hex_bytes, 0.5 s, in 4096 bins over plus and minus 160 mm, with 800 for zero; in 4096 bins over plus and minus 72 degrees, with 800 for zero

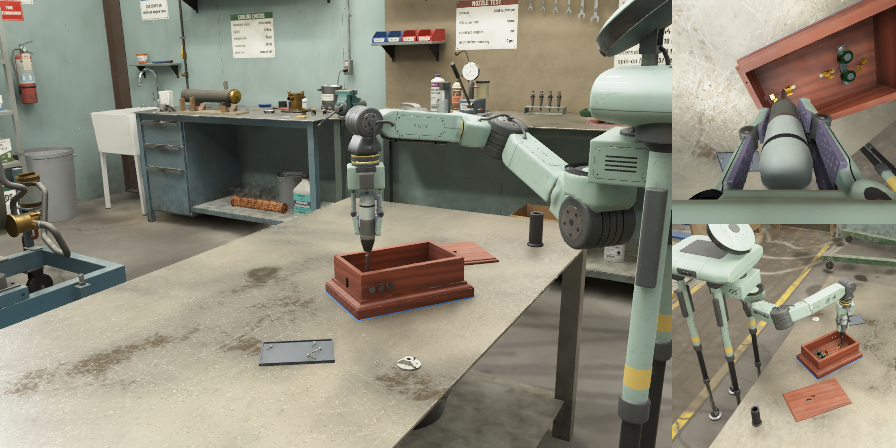R 60 413 1453, 1 100 0, 100 -1 0, 35. Base. Camera 1359, -1 27 96, 100 3 0

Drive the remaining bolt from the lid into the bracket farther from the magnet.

8017FE814800800800FFF800800800
